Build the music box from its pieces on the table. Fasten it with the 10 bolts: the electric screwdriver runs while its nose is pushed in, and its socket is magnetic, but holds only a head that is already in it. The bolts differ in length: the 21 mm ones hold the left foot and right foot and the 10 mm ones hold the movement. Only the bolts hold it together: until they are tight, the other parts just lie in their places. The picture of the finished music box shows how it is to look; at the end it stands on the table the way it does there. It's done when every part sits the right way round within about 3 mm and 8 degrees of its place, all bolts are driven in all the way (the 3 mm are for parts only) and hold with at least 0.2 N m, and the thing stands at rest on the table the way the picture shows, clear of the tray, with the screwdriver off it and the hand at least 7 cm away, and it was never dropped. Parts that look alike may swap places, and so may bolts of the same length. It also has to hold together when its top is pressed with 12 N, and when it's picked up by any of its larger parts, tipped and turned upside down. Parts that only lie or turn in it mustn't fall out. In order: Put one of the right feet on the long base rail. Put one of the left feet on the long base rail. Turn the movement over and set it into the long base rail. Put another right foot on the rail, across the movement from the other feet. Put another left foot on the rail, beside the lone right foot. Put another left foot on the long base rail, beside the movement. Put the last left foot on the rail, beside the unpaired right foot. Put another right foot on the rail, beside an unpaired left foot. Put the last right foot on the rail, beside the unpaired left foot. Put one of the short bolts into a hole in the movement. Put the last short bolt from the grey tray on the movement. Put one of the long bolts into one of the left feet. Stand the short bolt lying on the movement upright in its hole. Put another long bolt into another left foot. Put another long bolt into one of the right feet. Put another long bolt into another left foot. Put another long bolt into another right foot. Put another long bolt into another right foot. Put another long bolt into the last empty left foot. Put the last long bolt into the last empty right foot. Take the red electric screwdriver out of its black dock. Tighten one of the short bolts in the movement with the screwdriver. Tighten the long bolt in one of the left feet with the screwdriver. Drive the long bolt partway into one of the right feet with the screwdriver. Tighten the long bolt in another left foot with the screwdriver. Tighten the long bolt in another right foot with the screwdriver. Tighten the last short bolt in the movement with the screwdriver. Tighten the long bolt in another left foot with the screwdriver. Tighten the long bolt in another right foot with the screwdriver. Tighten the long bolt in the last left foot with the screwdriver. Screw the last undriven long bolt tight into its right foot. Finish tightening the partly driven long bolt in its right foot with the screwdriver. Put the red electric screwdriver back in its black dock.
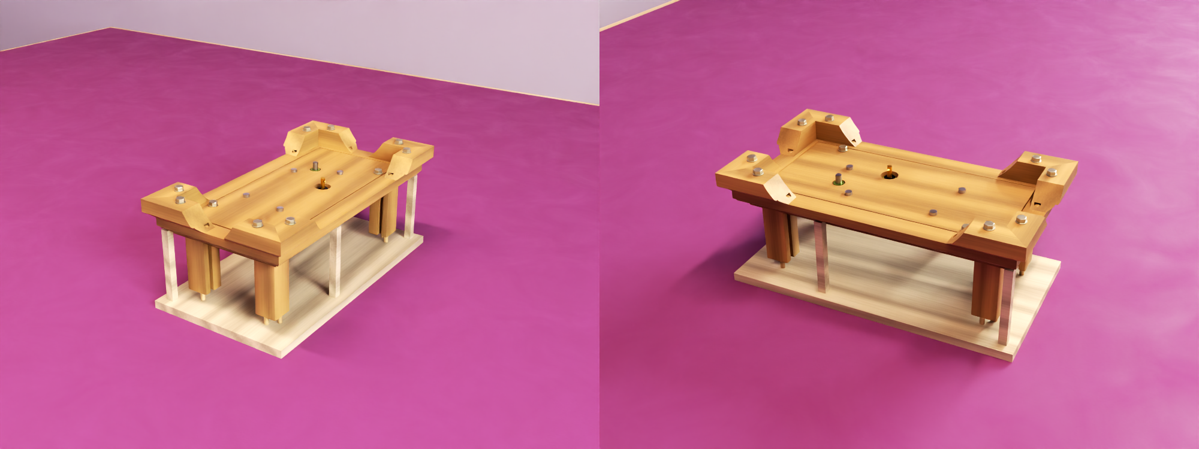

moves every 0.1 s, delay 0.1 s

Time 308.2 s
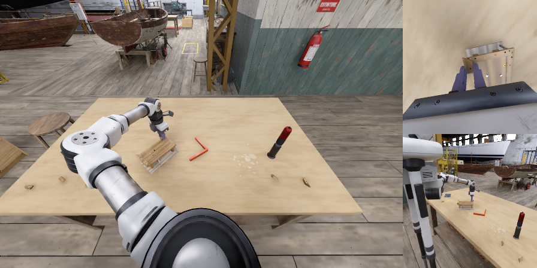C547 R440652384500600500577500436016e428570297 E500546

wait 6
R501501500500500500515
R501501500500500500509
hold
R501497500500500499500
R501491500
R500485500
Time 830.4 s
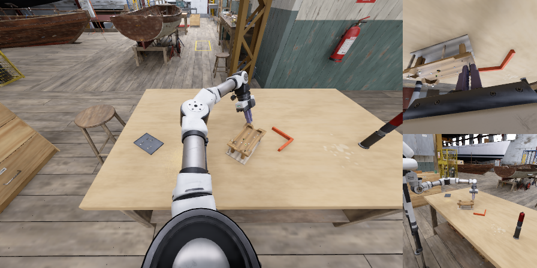C547 R567622386535586464570501571006e494570333 E500546

R500503500
hold
hold
hold
hold
hold
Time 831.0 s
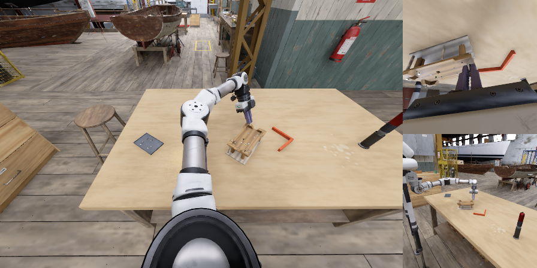C547 R567623386535586464570501571006e494570333 E500546

hold
hold
R500502500
R500505500
R500506499
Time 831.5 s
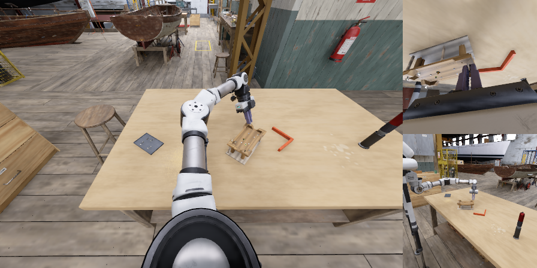C547 R567623386535586464570501571006e494570333 E500546

R500504499500500500515
R499502500500500500504
hold
R500500499
hold
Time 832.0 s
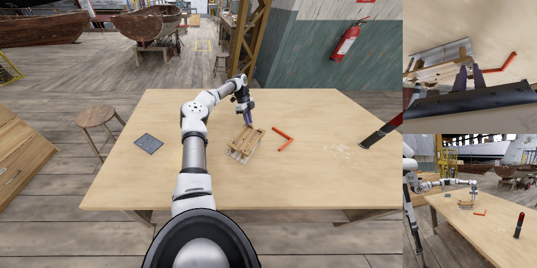C547 R567625385535586464570501571021e494571333 E500546

R500498500
R500496500
R500493500
R500489501500500500505
R499486502
